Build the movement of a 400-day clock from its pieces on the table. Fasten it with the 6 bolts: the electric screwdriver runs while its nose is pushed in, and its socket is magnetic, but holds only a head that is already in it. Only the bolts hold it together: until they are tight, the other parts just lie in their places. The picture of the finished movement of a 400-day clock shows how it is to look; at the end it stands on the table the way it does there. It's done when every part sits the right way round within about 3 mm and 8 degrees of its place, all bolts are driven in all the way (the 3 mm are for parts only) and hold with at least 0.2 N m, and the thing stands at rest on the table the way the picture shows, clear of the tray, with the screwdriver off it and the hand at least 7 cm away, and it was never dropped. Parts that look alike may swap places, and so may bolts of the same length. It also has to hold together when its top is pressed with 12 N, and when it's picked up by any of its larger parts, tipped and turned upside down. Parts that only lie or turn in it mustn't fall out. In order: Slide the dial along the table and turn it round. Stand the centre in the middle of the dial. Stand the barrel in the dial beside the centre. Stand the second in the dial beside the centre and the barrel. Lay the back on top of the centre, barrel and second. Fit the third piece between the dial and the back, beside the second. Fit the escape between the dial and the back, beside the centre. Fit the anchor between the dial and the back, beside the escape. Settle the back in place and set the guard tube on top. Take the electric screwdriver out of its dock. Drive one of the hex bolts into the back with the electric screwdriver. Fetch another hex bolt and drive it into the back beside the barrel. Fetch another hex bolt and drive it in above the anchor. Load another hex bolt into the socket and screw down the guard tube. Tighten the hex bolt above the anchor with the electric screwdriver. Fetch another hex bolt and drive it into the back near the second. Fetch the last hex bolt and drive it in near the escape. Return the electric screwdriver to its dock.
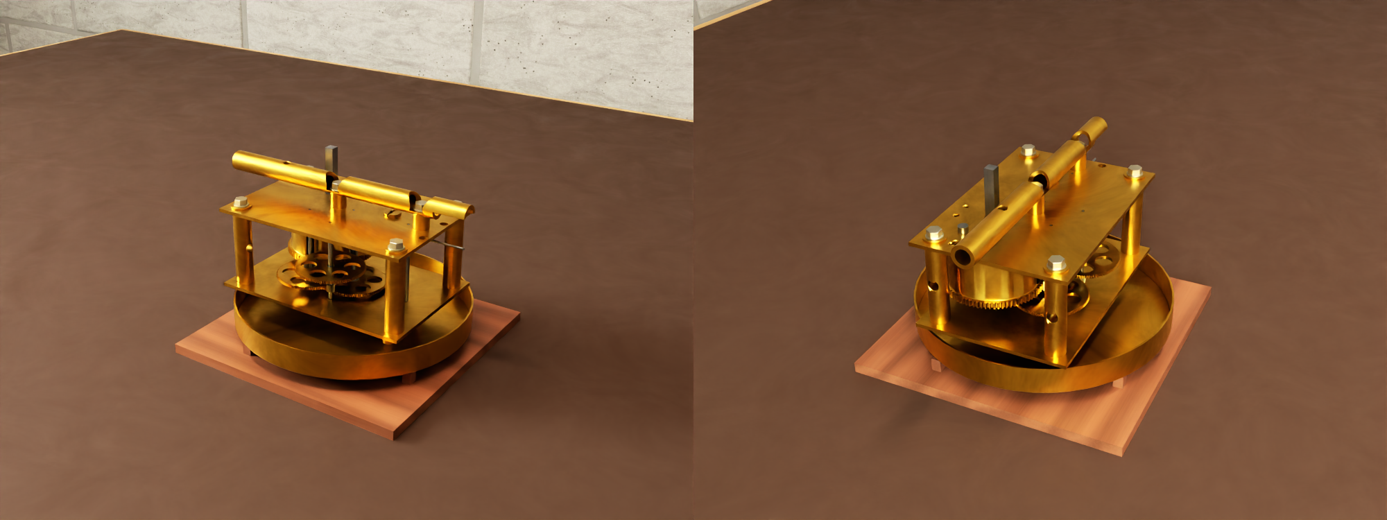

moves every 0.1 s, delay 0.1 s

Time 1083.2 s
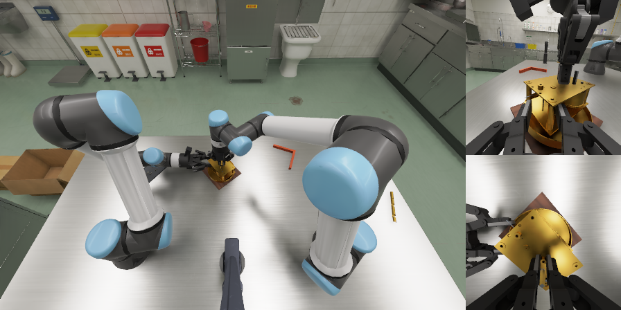C553 R488690378500600498600500495009 L473699387600509502503493400037

L501500500
hold
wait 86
L501500500
hold
L501500499
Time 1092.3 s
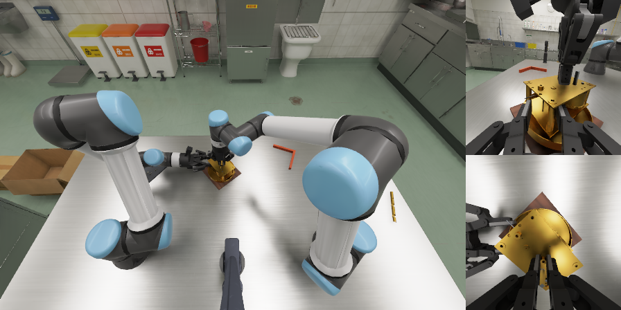C553 R488690378500600498600500495009 L473699387600510502503492400037

L501500500
L502501500
hold
hold
hold
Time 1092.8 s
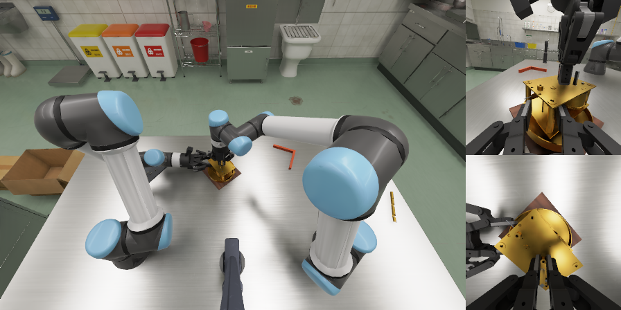C553 R488690378500600498600500495009 L474699387600510502503492400037

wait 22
L500500500
hold
hold
hold
hold
hold
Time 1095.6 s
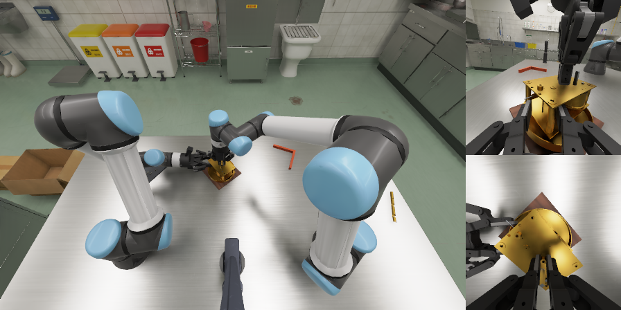C553 R488690378500600498600500495009 L474699387600510502503492400037

hold
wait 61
R499501500499500500500
hold
R499501500498500501500
hold
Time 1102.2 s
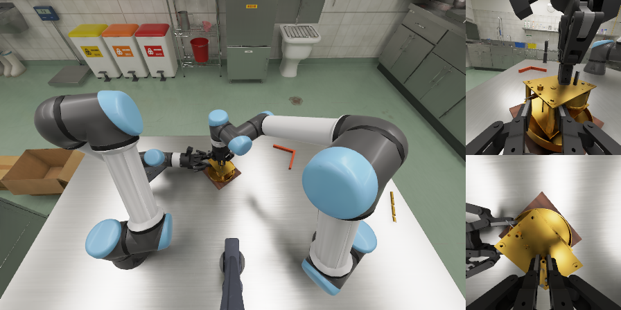C553 R488690378500600497600500495009 L474699387600510502503492400037

hold
hold
hold
hold
hold
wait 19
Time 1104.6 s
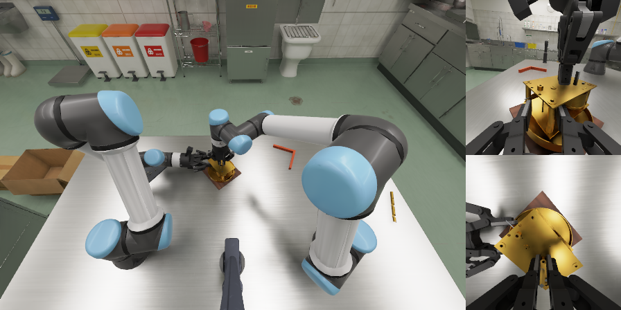C553 R488690378500600496600500495009 L474699387600510502503492400037

hold
hold
hold
hold
hold
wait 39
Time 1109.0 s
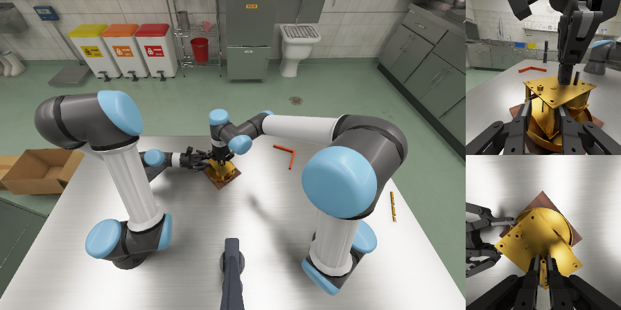C553 R488690378499600496600500495009 L474699387600510502503492400037

hold
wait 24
L501500500
hold
L501500500
hold
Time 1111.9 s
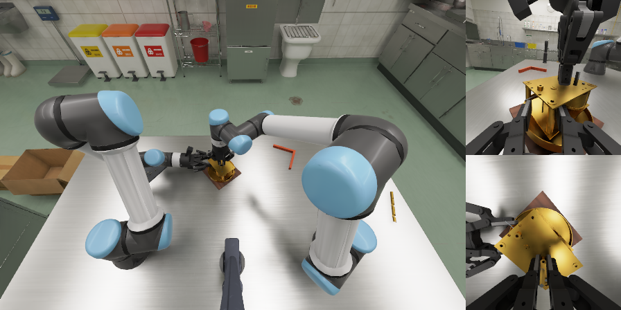C553 R488690378499600496600500495009 L474699387600510502503492400037

L501500500
hold
hold
L501500500
hold
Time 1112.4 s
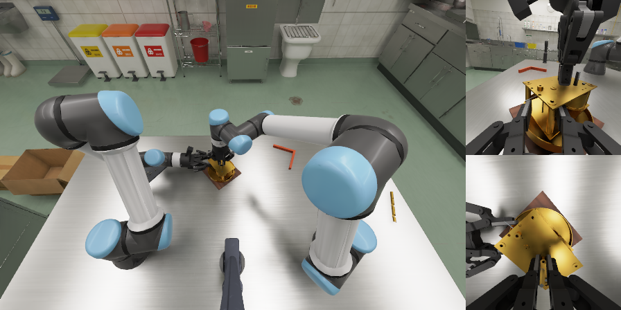C553 R488690378499600496600500495009 L474699387600510502503492400037

hold
hold
hold
hold
hold
hold
